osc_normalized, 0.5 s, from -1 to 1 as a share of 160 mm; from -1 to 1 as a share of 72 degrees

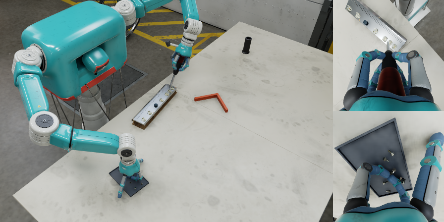R 539 -242 -2, 1 0 -100, 97 26 1, 0, tips 0 -6 107, 93 0 111, 0 6 107, -93 0 111. L 362 297 169, -9 -40 -91, -100 2 9, 22, tips 0 19 121, 18 0 120, 0 -17 120, -18 0 121. Base. Camera 1098 -713 1091, -45 56 -70, 78 63 0

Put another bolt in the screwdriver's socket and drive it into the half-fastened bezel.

[-0.004, 0.017, -0.006, 0.000, 0.000, 0.000, 1.00, 0.000, 0.000, 0.000, -0.008, 0.000, 0.005, 0.000, 0.000, 0.000, 0.019, 0.000, 0.016, 0.238, -0.251, 0.222, -0.108, 0.017, 0.000, 0.88, 0.000, 0.000, 0.000, 0.000, 0.000, 0.000, 0.000, 0.000, 0.000, 0.000, 0.000, 0.000, 0.000, 0.000, 0.000]
